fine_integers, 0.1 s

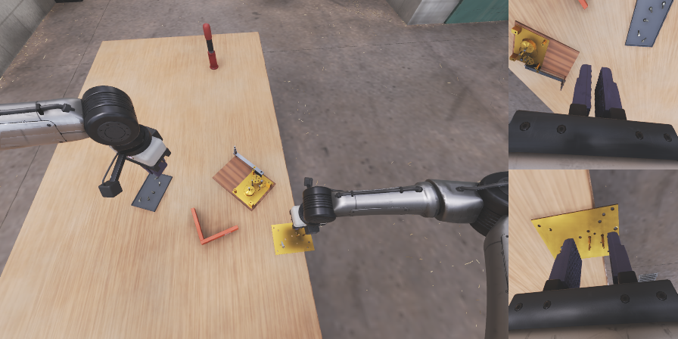R 378 -148 79, 0 0 -100, 15 -99 0, 34. L 448 248 292, 0 0 -100, 34 94 0, 9. Base. Head 2 62. Camera 224 2 716, 47 2 -88, 3 -100 0
37770,-14764,7880,31317,2284,-18,3406,44845,24792,29197,-5408,-30929,-8,921,0,0,0,348,10833

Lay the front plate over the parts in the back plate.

36278,-15015,6280,31315,2275,-20,3406,44840,24803,29197,-5404,-30928,-13,960,0,-1,-2,323,10820
